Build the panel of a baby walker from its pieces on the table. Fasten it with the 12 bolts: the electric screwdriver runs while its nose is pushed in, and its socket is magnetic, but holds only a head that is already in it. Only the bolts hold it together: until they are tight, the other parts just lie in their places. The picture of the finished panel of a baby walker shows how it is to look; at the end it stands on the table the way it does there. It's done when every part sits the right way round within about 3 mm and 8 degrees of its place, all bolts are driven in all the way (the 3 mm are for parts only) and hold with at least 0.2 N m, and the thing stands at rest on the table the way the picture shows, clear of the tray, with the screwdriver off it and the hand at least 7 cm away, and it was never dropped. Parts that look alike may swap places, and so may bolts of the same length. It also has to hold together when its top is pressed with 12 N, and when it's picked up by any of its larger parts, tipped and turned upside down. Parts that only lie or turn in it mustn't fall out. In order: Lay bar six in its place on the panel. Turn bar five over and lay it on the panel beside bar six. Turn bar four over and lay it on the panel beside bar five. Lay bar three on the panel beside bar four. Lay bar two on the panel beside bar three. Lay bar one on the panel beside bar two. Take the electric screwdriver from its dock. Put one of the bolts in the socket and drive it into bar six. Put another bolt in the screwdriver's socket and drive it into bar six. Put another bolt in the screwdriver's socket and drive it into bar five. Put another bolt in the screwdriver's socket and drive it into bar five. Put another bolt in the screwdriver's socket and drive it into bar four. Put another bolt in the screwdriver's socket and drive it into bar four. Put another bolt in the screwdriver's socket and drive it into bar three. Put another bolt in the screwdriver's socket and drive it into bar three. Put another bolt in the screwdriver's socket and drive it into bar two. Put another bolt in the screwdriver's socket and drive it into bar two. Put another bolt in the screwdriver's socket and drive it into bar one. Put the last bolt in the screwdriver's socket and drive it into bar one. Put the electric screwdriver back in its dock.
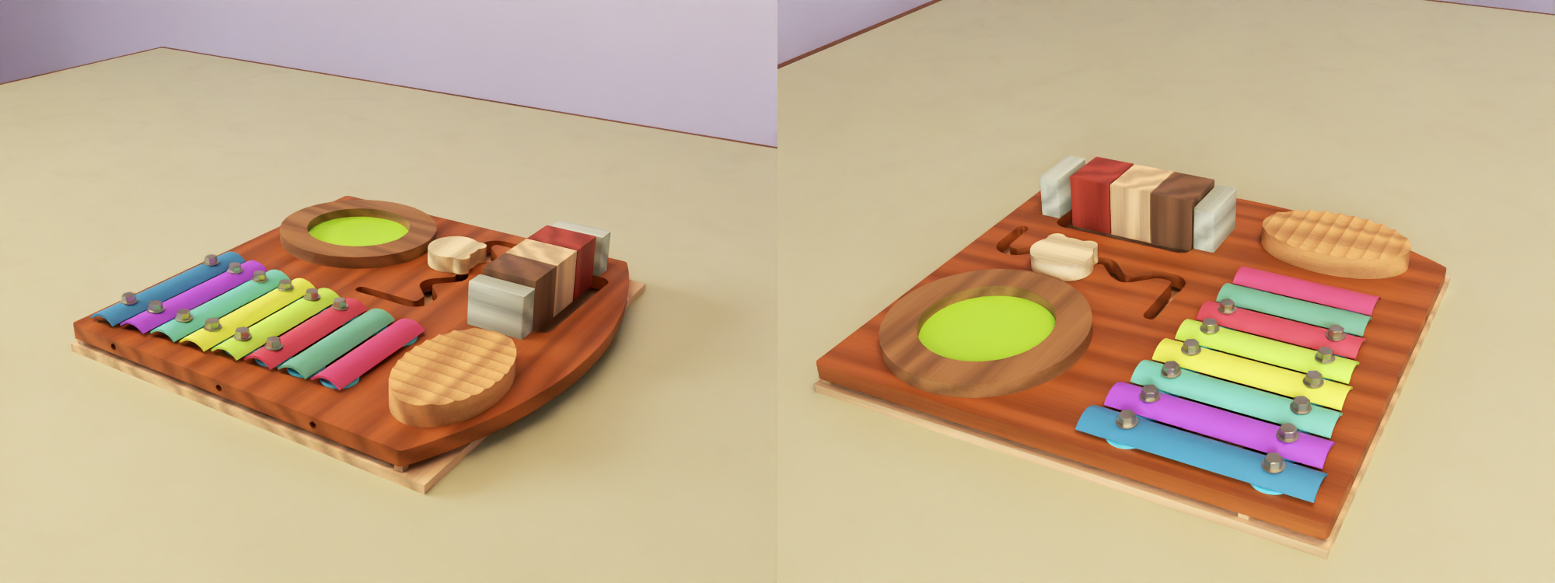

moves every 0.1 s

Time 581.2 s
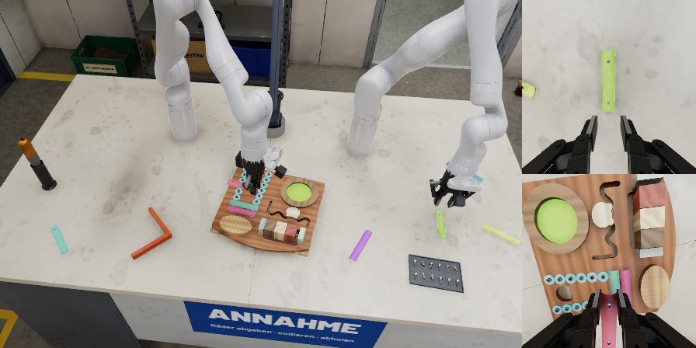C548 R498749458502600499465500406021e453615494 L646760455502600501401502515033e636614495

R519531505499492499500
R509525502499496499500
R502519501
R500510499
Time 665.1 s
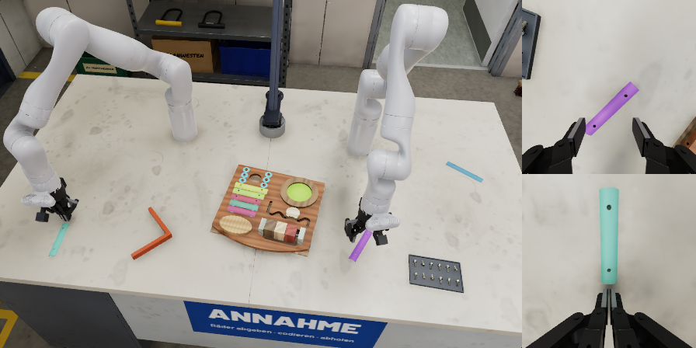C548 R347770445499600499400499505003e381631484 L579762423501600501402502481064e588618467

R500501499
R500500495
R500499489
R499500482
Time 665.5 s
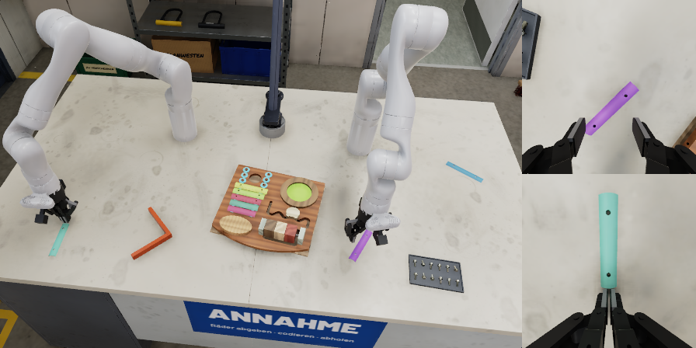C548 R347770444499600499400499505003e381632483 L579762423501600501402502481064e588618467

R499501477
R500501473
R498500472
R498500472
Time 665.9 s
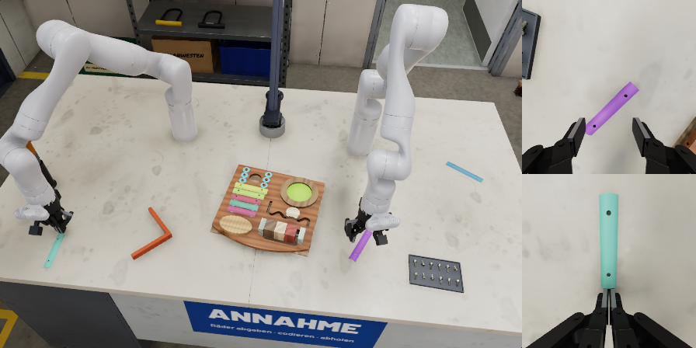C548 R346770433499600499400499505001e382637478 L579762423502600501402502481064e588618467

R499501473
R499500475500500500497
R498500478
R499500482500500500505
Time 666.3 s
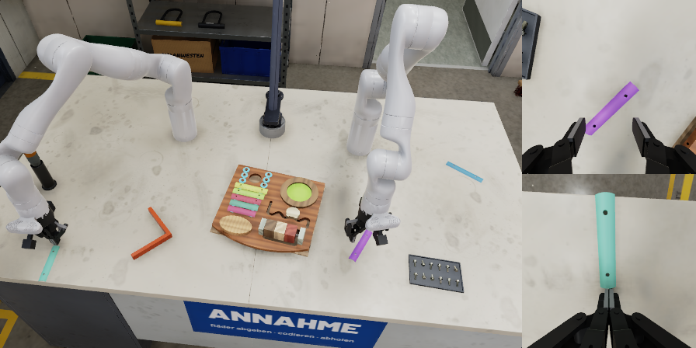C548 R345770422499600499400499505000e382642473 L579762423502600501402502481064e588618467

R499501487
R499501490
R499500491499500500497
hold
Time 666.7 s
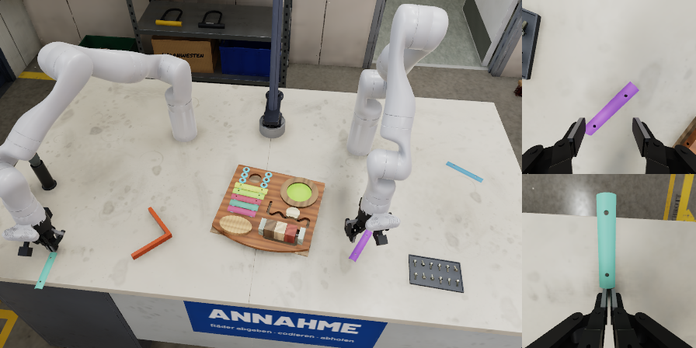C548 R345770417500600499400500505004e382646470 L579762423502600501402502481064e588618467

R500499499500500500503
R500494501
R500490500500500500533
R499489494
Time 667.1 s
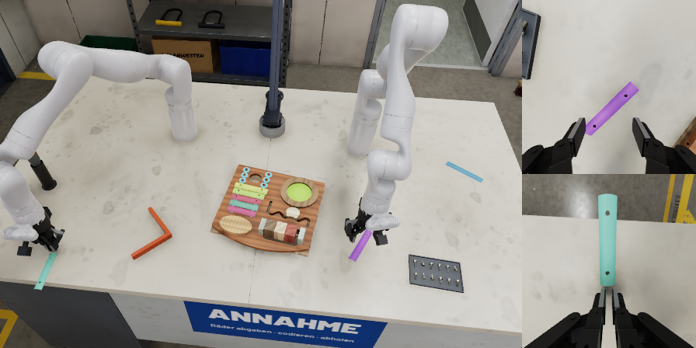C548 R345768417499600499400500505020e382644471 L579762423501600501402502481064e588618467

R499493485
R499497473
R499500464
R498501460
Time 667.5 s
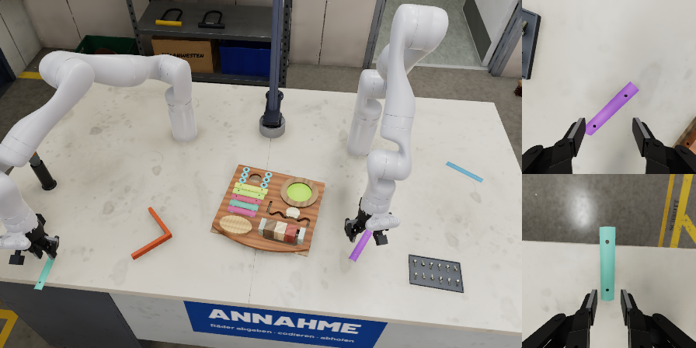C548 R345766407500600499400500505033e382651466 L579762423502600501402502481064e588618467

R497502462
R497502466
R498501470
R498501476
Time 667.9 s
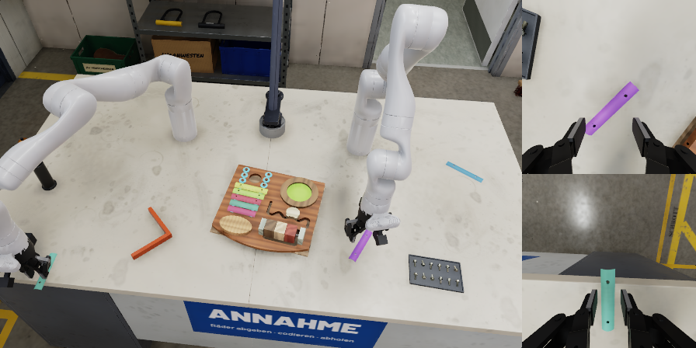C548 R344767394500600500400500505033e381668458 L579762423502600501402502481064e588618467

R498501482
R499501488
hold
hold
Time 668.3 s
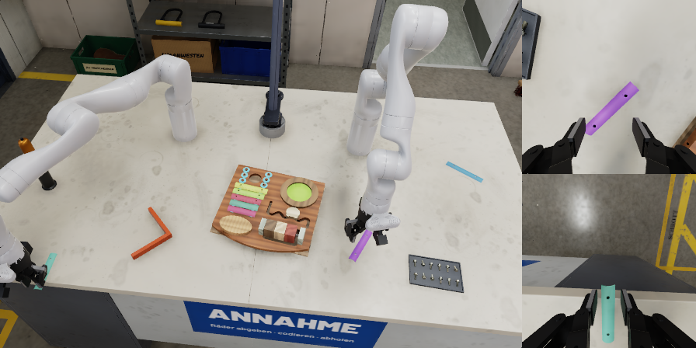C548 R344767387500600500400500505033e380679455 L579762423502600501402502481064e588618467

hold
hold
hold
hold
